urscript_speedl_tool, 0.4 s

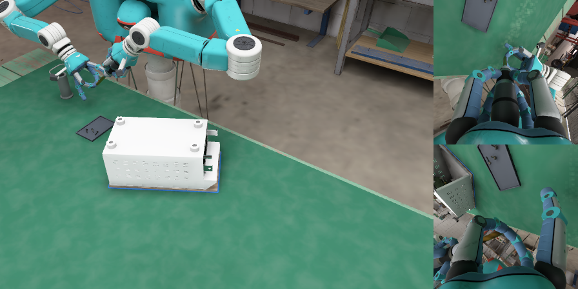R -415 745 1154, 62 71 -34, 29 19 94, 0, tips 0 -5 111, 75 0 122, 0 6 111, -76 0 121. L -333 647 1113, -62 71 33, -66 -25 -71, 22, tips 0 17 123, 19 0 123, 0 -19 122, -17 0 122. Base. Camera 848, 0 66 75, 100 0 0

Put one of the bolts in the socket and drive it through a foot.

speedl(in_tool([-0.001, 0.000, -0.001, 0.00, 0.00, 0.00]), a=5) # right
rq_move(255) # right
set_thumb([0.000, 0.000, 0.000]) # right
set_index([0.000, 0.000, 0.000]) # right
set_middle([0.000, 0.000, 0.000]) # right
set_ring([0.000, 0.000, 0.000]) # right
speedl(in_tool([0.001, 0.001, 0.005, 0.00, -0.01, -0.19]), a=5) # left
rq_move(240) # left
set_thumb([0.000, 0.000, 0.000]) # left
set_index([0.000, 0.000, 0.002]) # left
set_middle([0.000, 0.000, 0.002]) # left
set_ring([0.000, 0.000, 0.000]) # left
set_base([0.000, 0.000, 0.000])
